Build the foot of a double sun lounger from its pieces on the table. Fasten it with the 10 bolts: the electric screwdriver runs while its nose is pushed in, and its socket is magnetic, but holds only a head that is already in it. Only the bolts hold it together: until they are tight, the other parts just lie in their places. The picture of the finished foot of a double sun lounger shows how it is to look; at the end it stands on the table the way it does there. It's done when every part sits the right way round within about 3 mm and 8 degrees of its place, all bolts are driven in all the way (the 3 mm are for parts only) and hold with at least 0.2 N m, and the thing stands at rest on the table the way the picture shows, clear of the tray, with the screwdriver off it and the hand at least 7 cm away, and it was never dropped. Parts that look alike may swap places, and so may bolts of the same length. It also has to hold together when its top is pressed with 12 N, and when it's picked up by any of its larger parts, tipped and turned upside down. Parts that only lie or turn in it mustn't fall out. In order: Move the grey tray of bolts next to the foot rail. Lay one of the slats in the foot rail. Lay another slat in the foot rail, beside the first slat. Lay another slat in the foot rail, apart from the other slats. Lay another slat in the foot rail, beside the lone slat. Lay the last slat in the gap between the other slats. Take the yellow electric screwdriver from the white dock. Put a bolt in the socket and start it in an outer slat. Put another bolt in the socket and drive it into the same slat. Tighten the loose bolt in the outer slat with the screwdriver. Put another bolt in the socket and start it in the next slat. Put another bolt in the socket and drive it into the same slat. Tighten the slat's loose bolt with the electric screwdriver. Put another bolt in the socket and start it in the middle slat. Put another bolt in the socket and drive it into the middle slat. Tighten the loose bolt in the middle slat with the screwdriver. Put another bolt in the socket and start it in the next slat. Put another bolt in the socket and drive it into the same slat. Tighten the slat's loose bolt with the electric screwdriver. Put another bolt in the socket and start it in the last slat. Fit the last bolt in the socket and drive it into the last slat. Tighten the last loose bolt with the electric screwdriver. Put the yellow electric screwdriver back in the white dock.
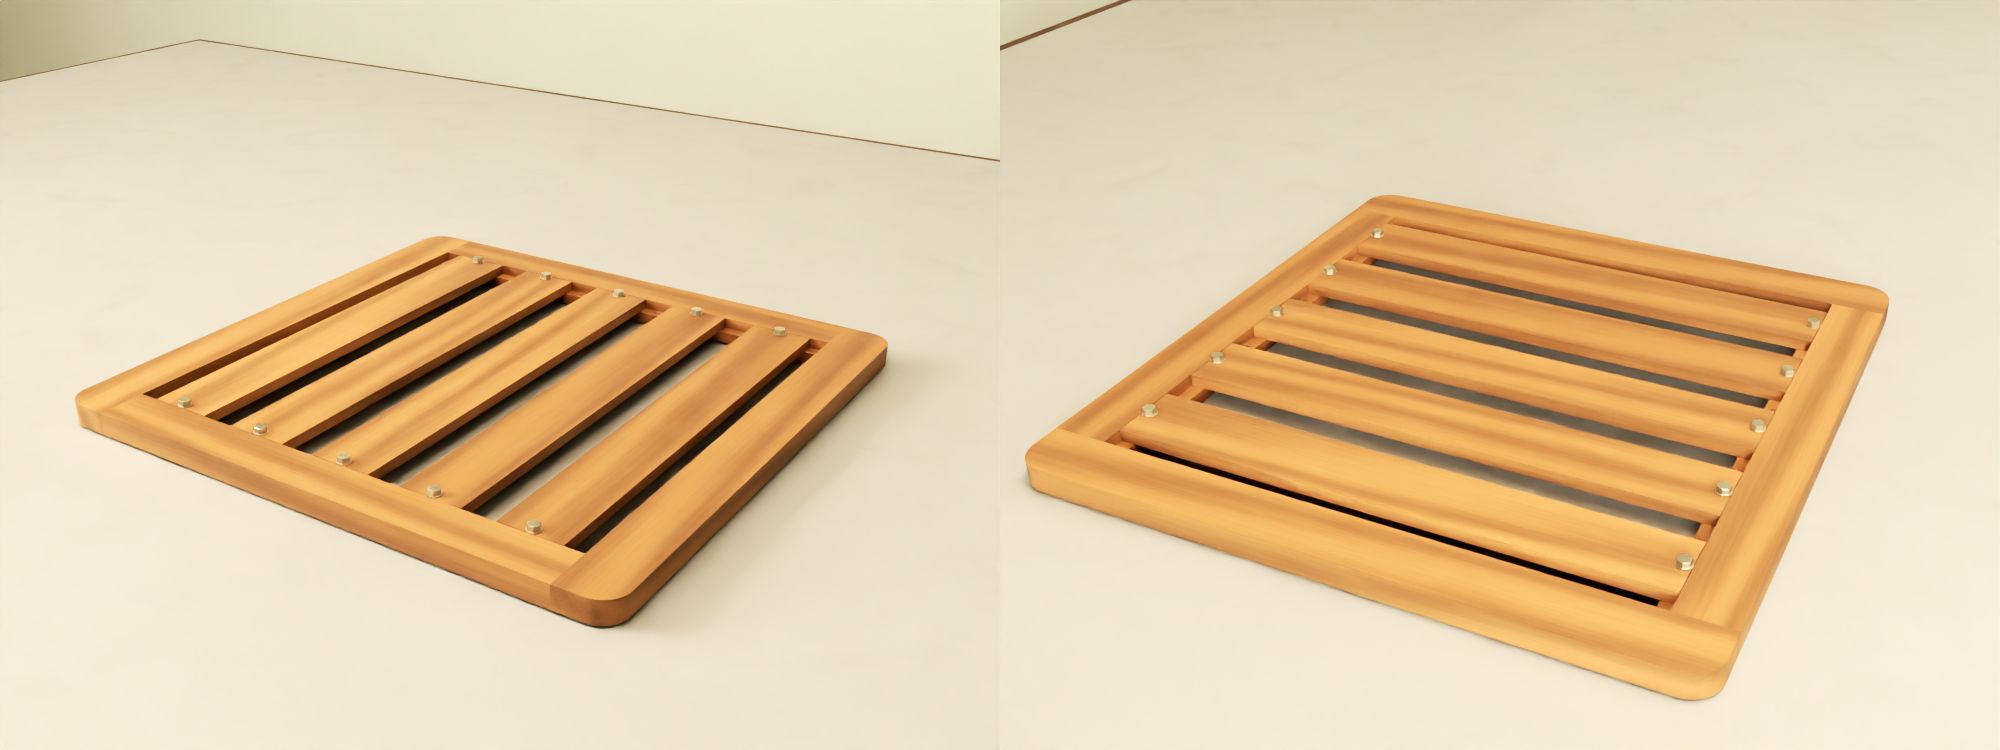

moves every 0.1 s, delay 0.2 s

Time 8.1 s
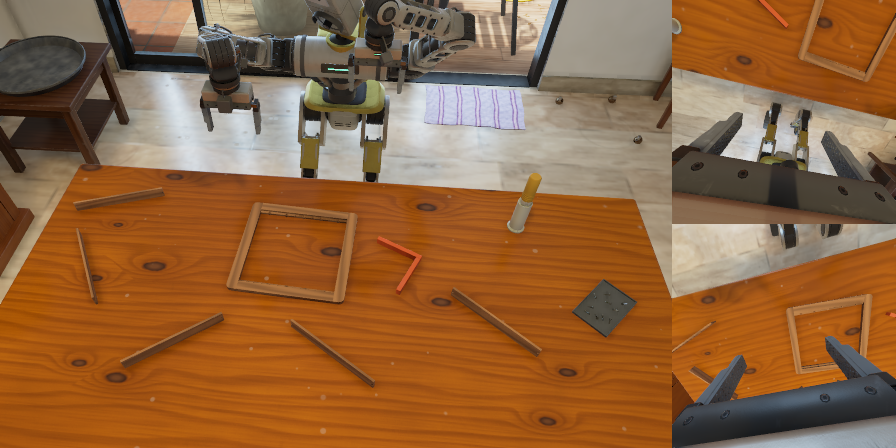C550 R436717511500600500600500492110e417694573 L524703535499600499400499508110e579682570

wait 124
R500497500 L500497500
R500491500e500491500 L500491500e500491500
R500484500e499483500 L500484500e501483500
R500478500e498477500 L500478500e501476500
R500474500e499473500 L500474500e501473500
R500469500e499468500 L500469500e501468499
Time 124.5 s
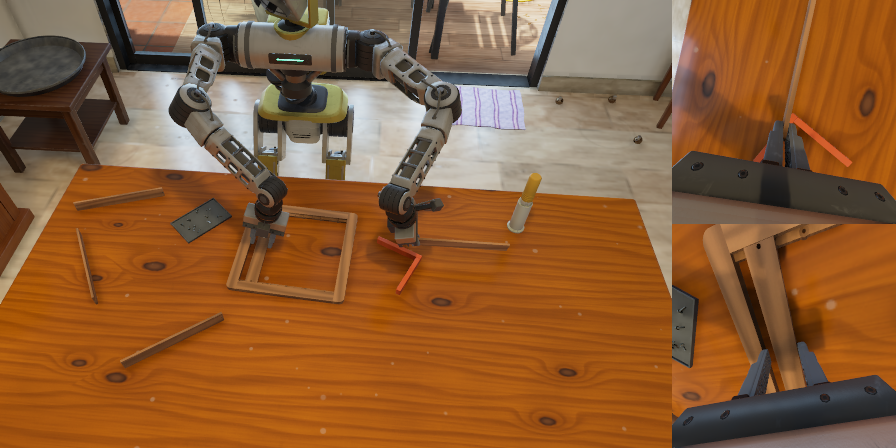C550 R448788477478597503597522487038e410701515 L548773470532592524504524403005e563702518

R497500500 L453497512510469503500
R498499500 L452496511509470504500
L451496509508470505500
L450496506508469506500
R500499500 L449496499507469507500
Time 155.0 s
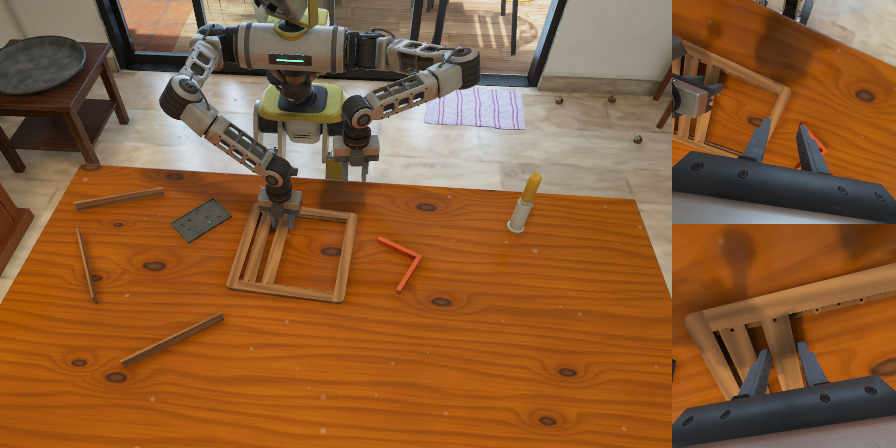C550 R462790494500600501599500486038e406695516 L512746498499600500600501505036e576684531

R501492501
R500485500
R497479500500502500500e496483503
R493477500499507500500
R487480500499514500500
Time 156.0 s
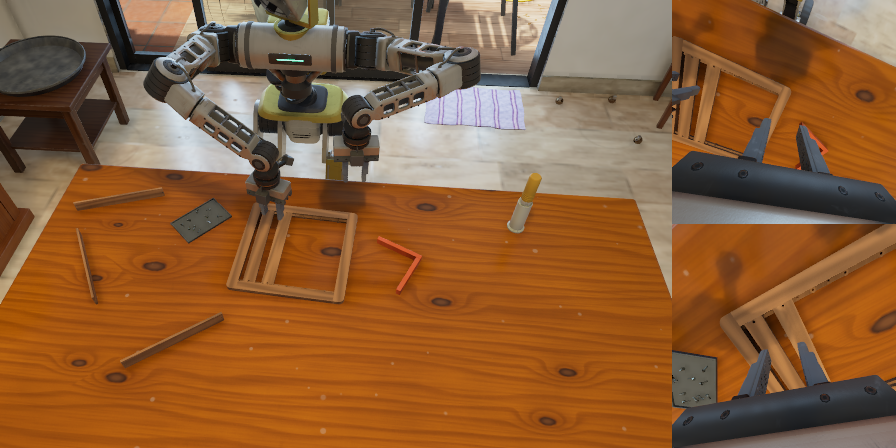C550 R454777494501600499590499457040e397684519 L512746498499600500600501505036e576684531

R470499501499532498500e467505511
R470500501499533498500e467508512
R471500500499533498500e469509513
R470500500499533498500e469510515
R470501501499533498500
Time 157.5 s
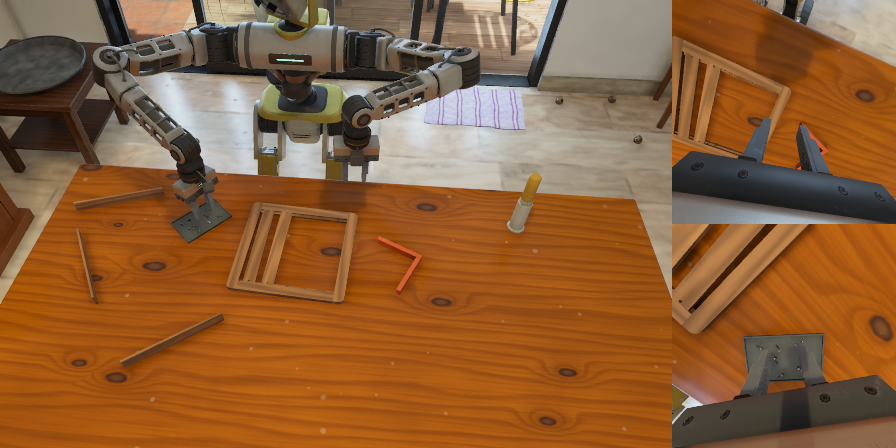C550 R407776494506599489436495423036e355693545 L512746498499600500600501505036e576684531

R471499500501531495500
R472499501500531495500
R472499501500531495500
R471499501501532495500e491501519
R471499501501532494500
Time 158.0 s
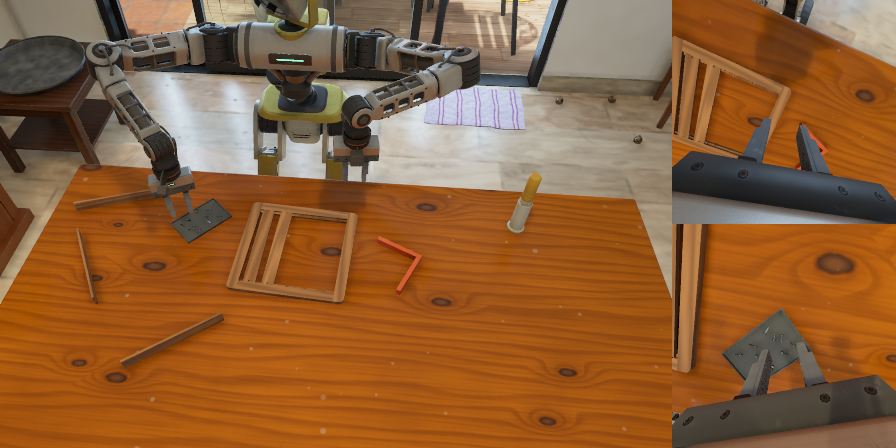C550 R392776494508599485404504472036e347696556 L512746498499600500600501505036e576684531

R472499501501532494500
R471500501501532494500
R471500500501532493500
R471500499501532493500
R471499499502532493500
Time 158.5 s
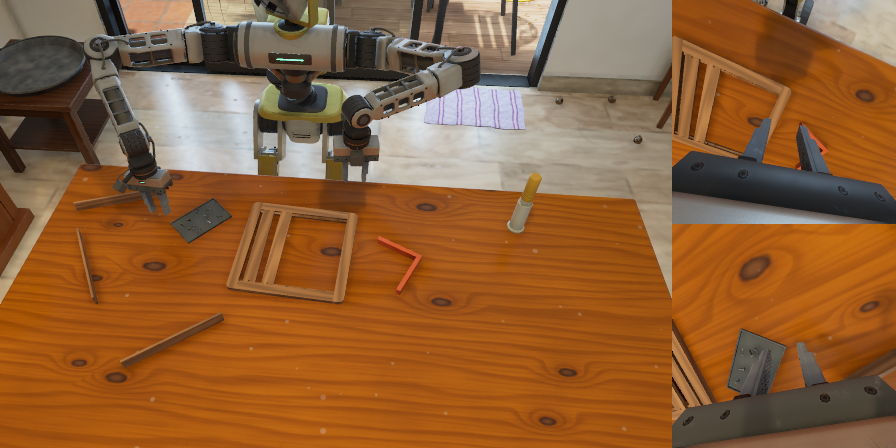C550 R374775494509598481408515537036e342699568 L512746498499600500600501505036e576684531

R472499499502532493500
R471499499501531493500
R471499499501531492500
R471499500502532492500e499499507
R470499501502532492500
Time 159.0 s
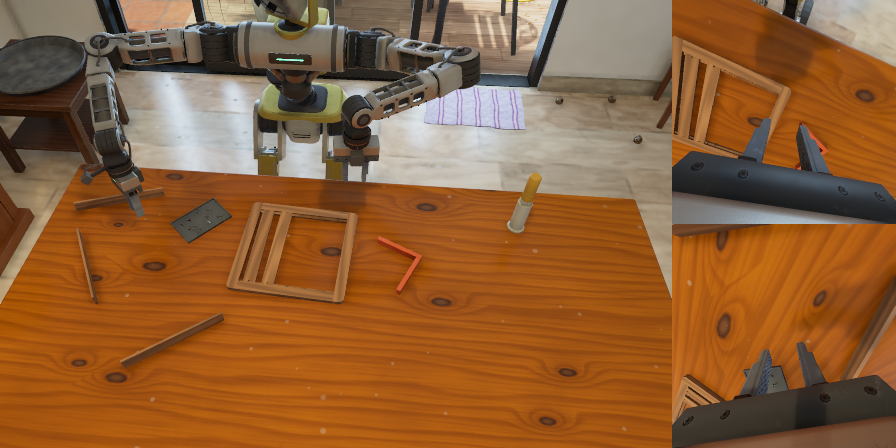C550 R359775493511597478447524581036e340701574 L512746498499600500600501505036e576684531

R470499500502531492500
R470500500502531491500
R471500500502531491500
R471499500502530492500
R471499500502530492500
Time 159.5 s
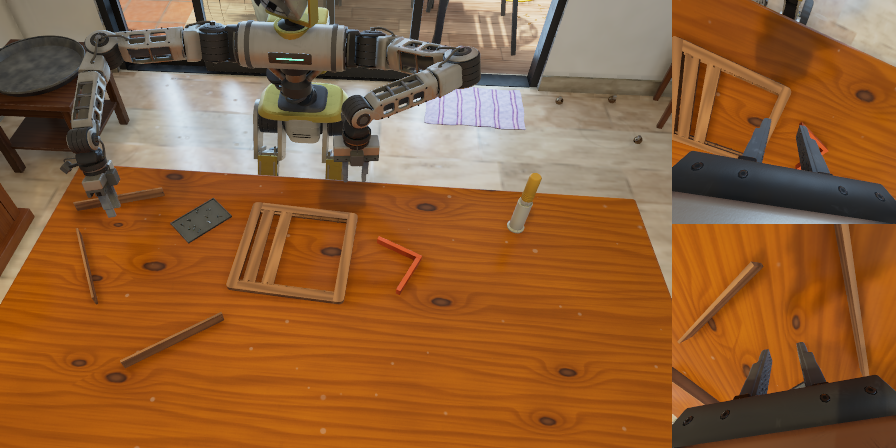C550 R343774493513596475505524597036e340701576 L512746498499600500600501505036e576684531

R471499500503530491500
R471500500503531490500
R471500499503531490500
R471500500502530490500
R473499500502528491500
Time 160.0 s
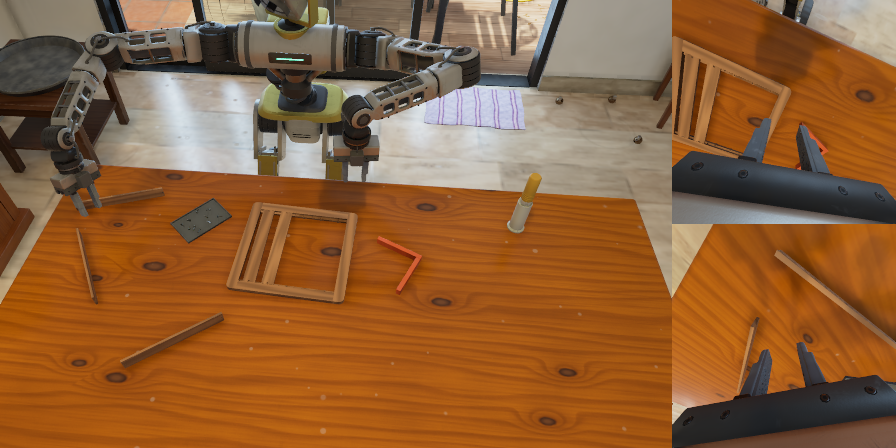C550 R329774493514595472555516582036e340702575 L512746498499600500600501505036e576684531

R477499501502524492500e502498491
R484499500502517494500
R491499500501510497500
R496500500
R499500500500501500500
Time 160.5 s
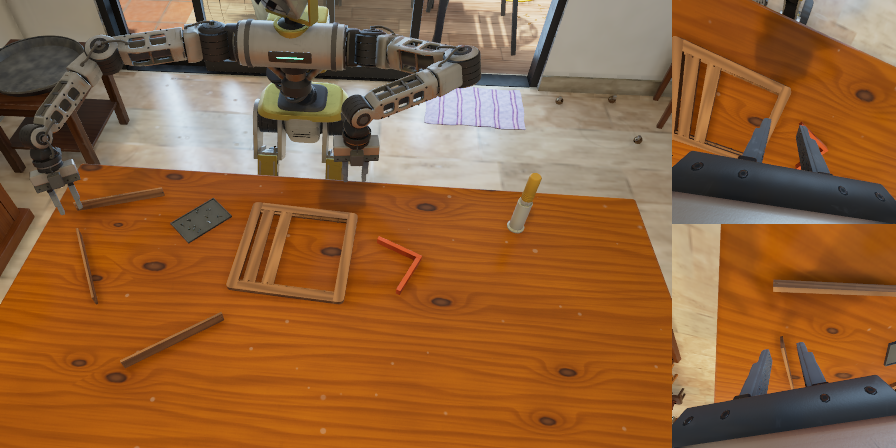C550 R316774493516594469588501548036e341702571 L512746498499600499600501505036e576683531

R500500500
hold
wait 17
R501502498
R502505495
R504509489
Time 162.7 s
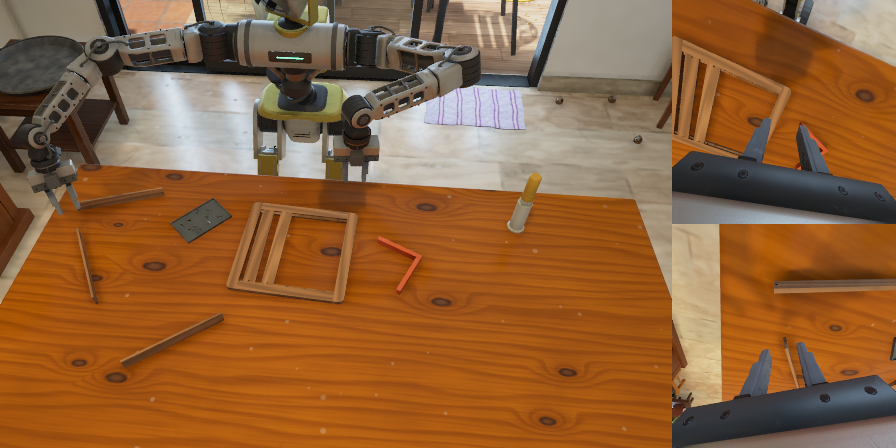C550 R315774493515594469589500545036e341702570 L512746498499600500600501505036e576683531

R506513484
R507516483
R507517484
R506518488
R504519491
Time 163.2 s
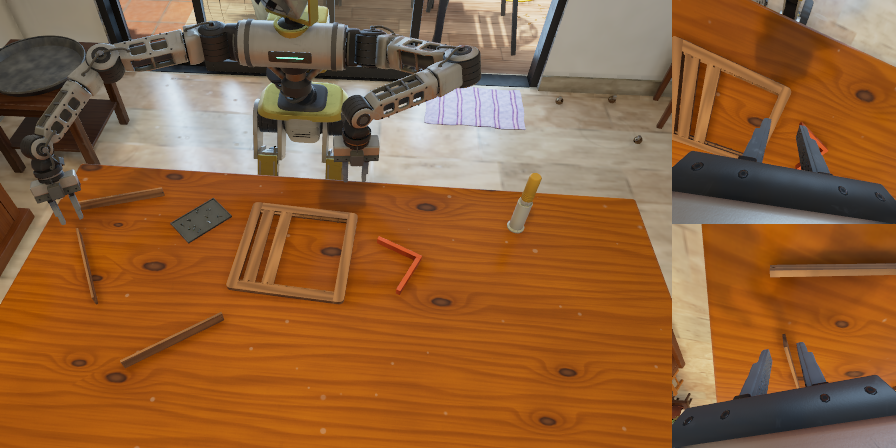C550 R318779487515594469589500545036e344704563 L512746498499600500600501505036e576683531

R503516494
R503511496
R501505498
R500502499
hold
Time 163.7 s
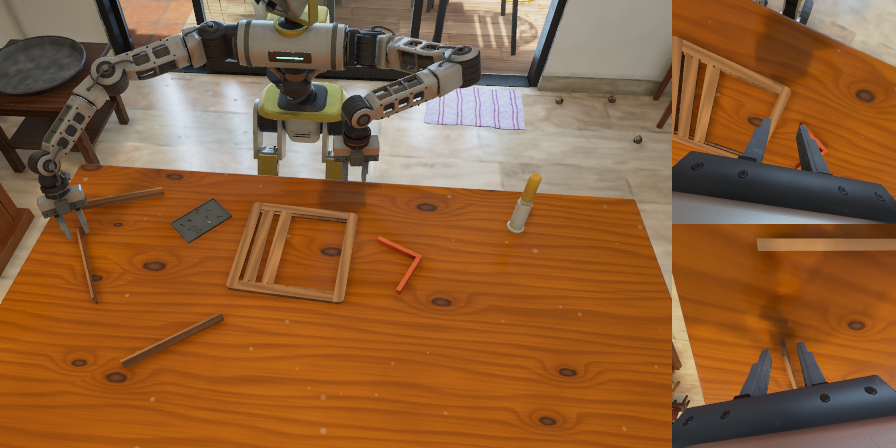C550 R320788483515594469589500545036e347709557 L512746498499600500600501505036e576683531

R500500500500500500464
hold
hold
hold
hold
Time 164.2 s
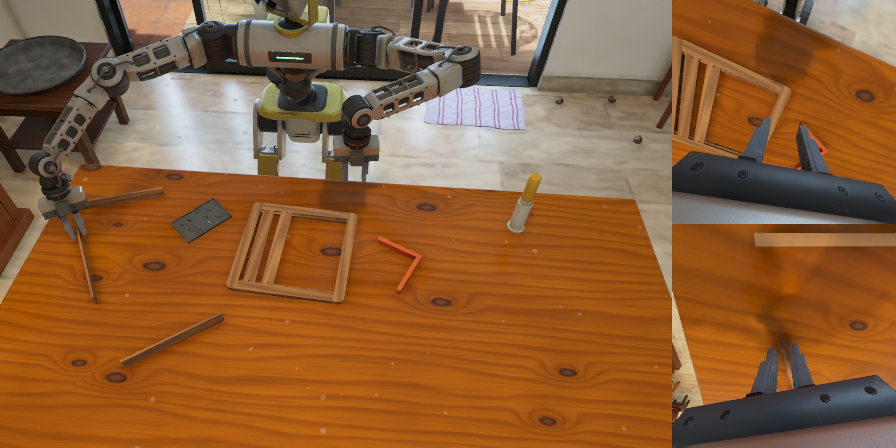C550 R320788483516594469589500545005e347709556 L512746498499600500600501505036e576683531

hold
hold
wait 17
L500500500500501500512
R500496500 L499501500500504501500
R500492500 L497502500500507502500
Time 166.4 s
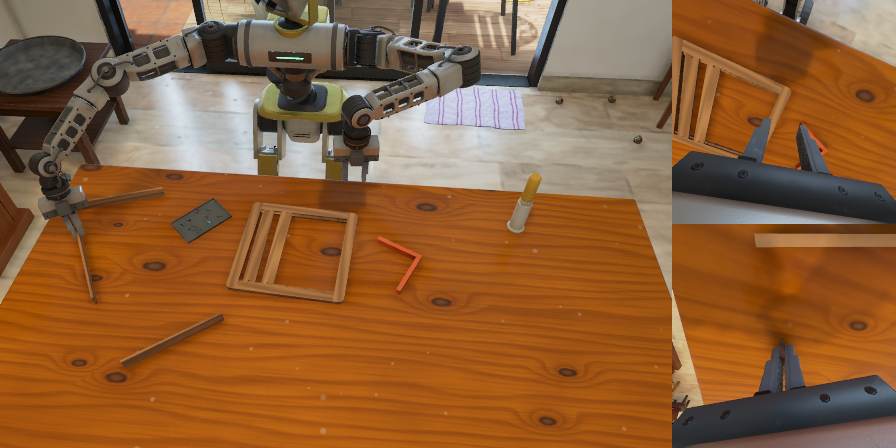C550 R320788483515594469589500545005e347709556 L512746498499600500600501505036e576683531

R501484500 L494502501501515503500
R503478500500499500500 L491503501501523505500
R510476498499495502500 L489504501501527506500
R520478496499490503500 L489504501500529507500
R532485493497483505500 L488504501499530508500
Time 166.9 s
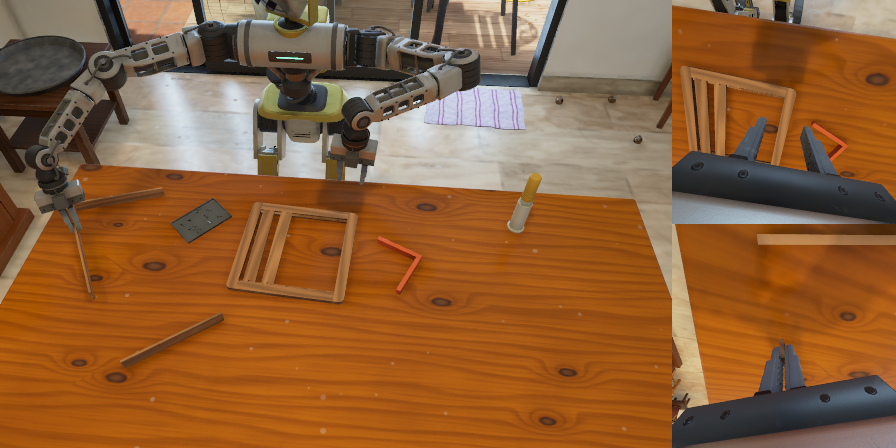C550 R321781483515594469589501546005e346706559 L509747498494600501597506478048e576685531

R542492491496477506500 L489504500499530508500
R549495489495474506500 L489504500498531508500e500505498
R553495488494473506500 L488504500497532509500
R553495488493473506500 L488504501496531509500
R552494488492473505500 L488503501495530509500
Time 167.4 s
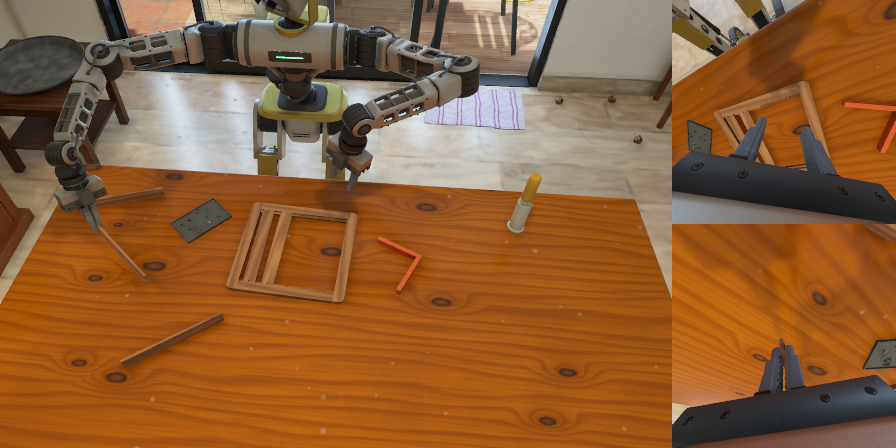C550 R341774478517594469565513575005e344701563 L503749499482598506569517430048e576689529

R553494488492473503500 L489503501495530509500
R554494488492473503500e505497488 L489503501494529509500
R555494488491472502500 L488503501493529510500
R555494489490472501500 L488504502493530510500
R555495490491472500500 L488505502492530510500
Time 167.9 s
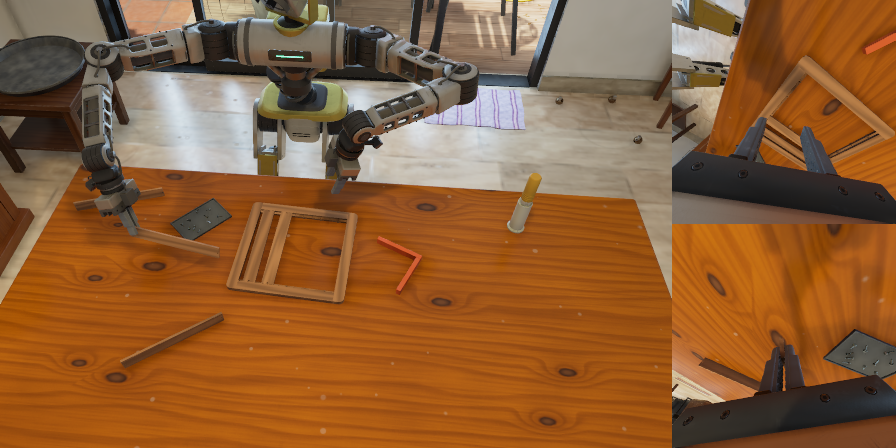C550 R373771471527590466515531594005e346699558 L496751499469595509513514402048e576694528

R555494488491473499500 L488504501491529511500
R554496488491473498500e514504477 L488503501491529511500
R553497489491473497500 L488503501490529511500
R552497490491473496500 L487503500489528512500
R552497491492473495500 L488504501489527512500
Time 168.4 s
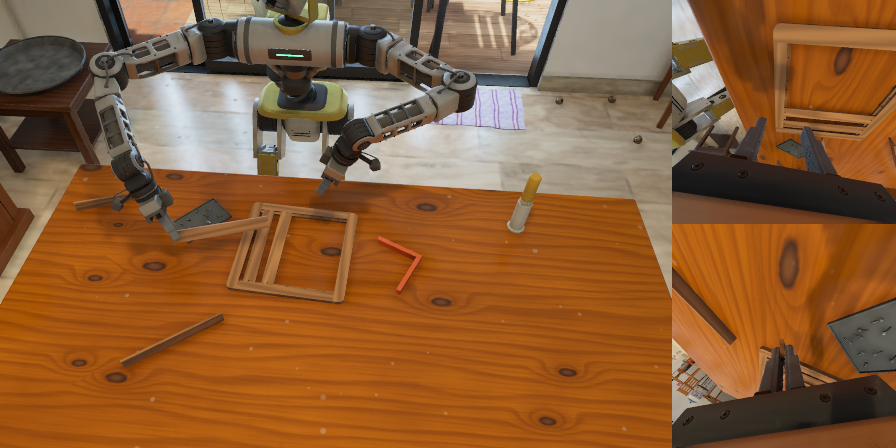C550 R399769466544585469473545585005e351701549 L490753500460590514464498407048e575698527

R554495492492473495500 L488502500488527512500
R555495493493473494500 L488502501487527511500
R555495493494472493500 L488502501486526512500
R555495493494472492500 L488502500486526513500
R551495493495475492500 L489503500485526513500
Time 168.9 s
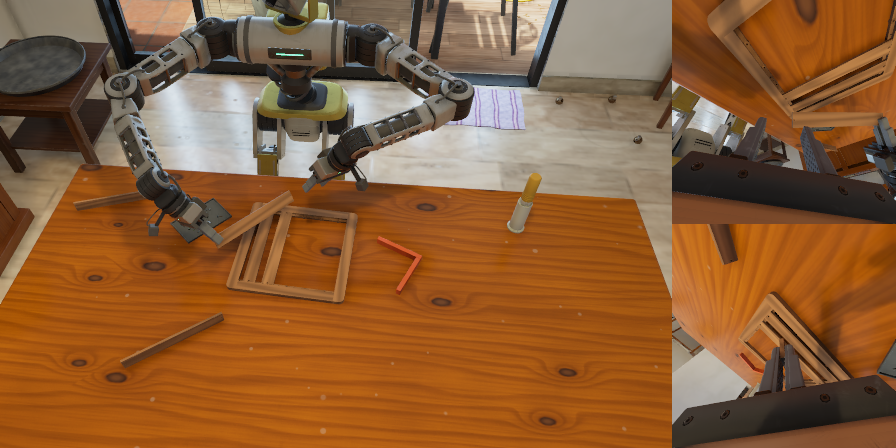C550 R428767462563576485442559556005e362707536 L483755500449584517427468439048e574704526

R545496494496478493500 L488503501484525513500
R533497497497483495500 L488503501484524513500
R522498498499489497500 L489503501484523512500
R510498499500495498500 L489503501484522512500
L490502501485520512500
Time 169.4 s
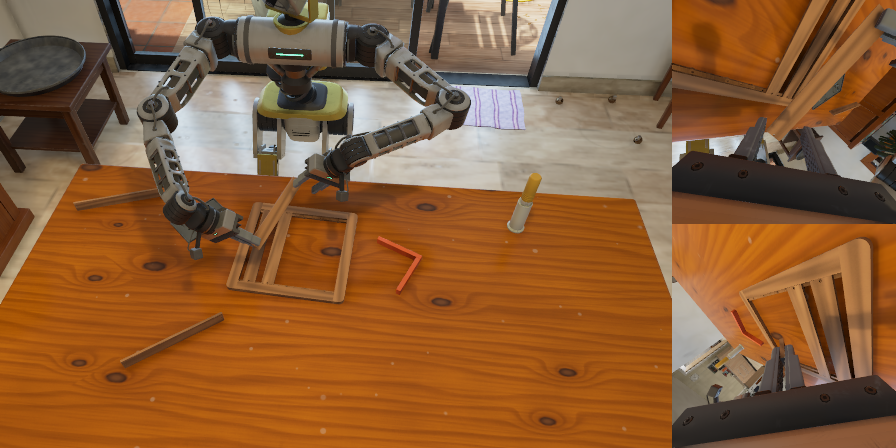C550 R451765459573567508433570526005e385714522 L477756500439576520421440488048e573710526

L492502501489515509500e499506498
R500500500500500500500e498500499 L495501501493509506500
L498500500496504503500
R500498499
hold
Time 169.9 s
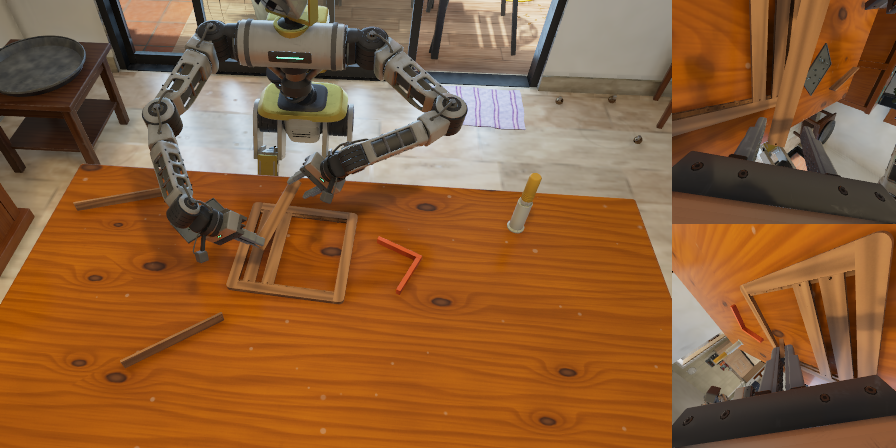C550 R453764459574566510433571524005e388715521 L473757500433571522433429523048e572715526

hold
hold
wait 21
L497504502
L494508504500501500500
L491513506
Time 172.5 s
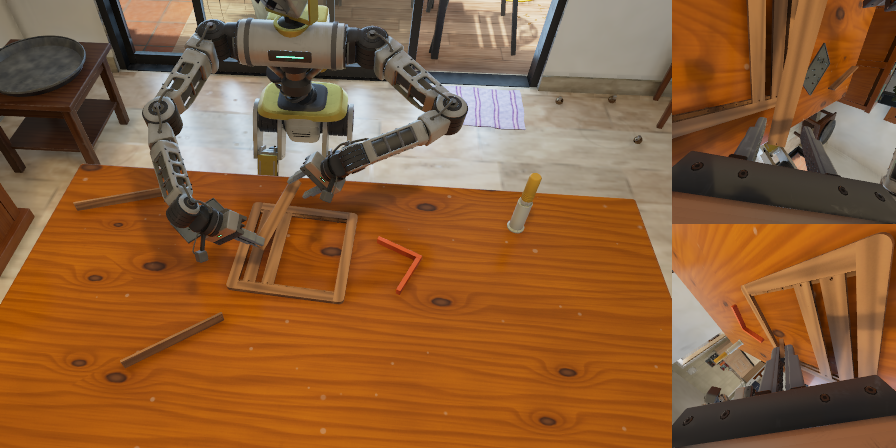C550 R453764459574566510433571524005e389715521 L473757500433571522433429523048e572715526

L488516506
L489514506
L492509504
L495504502
hold
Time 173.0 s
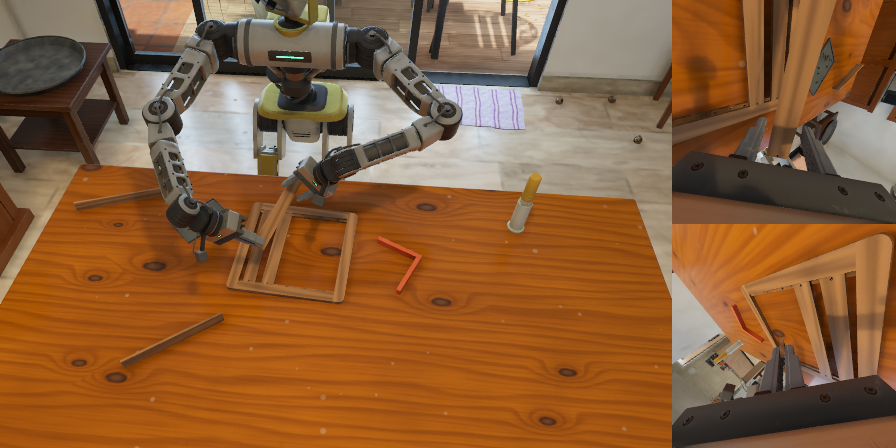C550 R453764459574566510433571524005e389715521 L468764503433571523433429524048e569718524

hold
L500500500500500500460
L500500500500500500460
L500500500500500500460
hold
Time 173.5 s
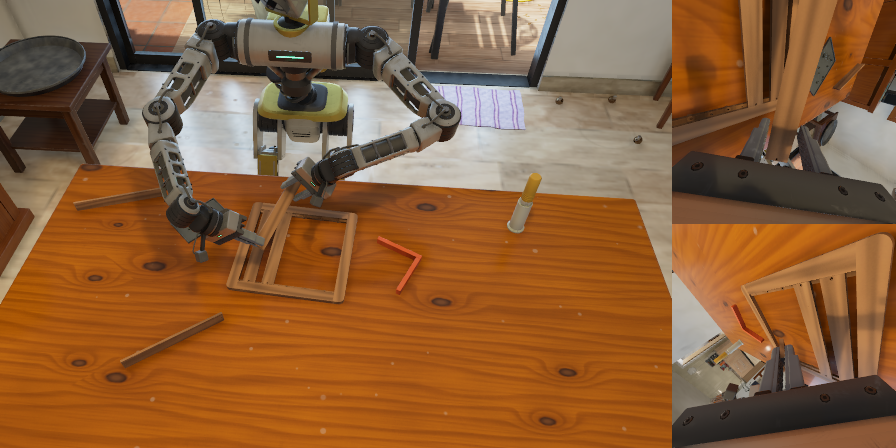C550 R453764459574566510433571524005e389715521 L467765504433571523433429524031e568719524

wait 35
R500500500500500500531
hold
hold
hold
hold
hold
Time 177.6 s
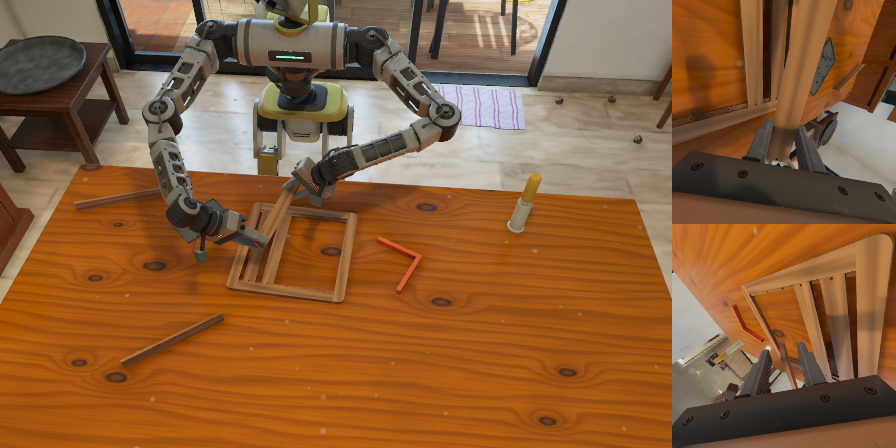C550 R453764459574566510433571524036e389715521 L467765504433571523433429524031e568719524

R499499500
R496496500
R491492499 L502502499499500498500
R484487497 L506504497498499495500
R479485500500500502500 L514508493496497490500
R476485507499500505500 L525513488494495482500
R475490516499500509500 L533515484493494476500
